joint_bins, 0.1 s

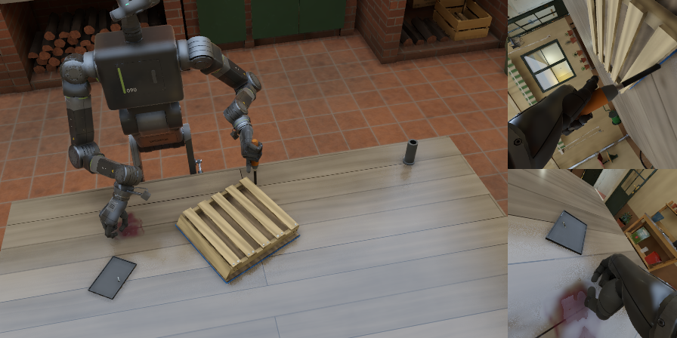R joints 18 10 -36 99 -22 -100 76, 446 -160 20, 4 -4 -100, 67 -74 5, 2, tips 17 34 106, 18 59 108, 7 44 74, -10 40 66, -21 39 60. L joints -27 34 11 140 -8 -49 -38, 371 402 194, 57 76 -32, -78 62 8, 0, tips 65 -96 78, 21 -30 70, 6 -28 60, -11 -27 53, -27 -37 67. Torso joints 326. Base. Camera 1705 152 1415, -72 11 -68, 18 98 -4

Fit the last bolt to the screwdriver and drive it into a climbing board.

128 128 128 128 128 128 128 7 128 128 128 128 128 128 128 128 128 128 128 128 128 128 128 129 128 127 128 128 128 128 0 128 128 128 128 128 128 128 128 128 128 128 128 128 128 128 128 128 128 128
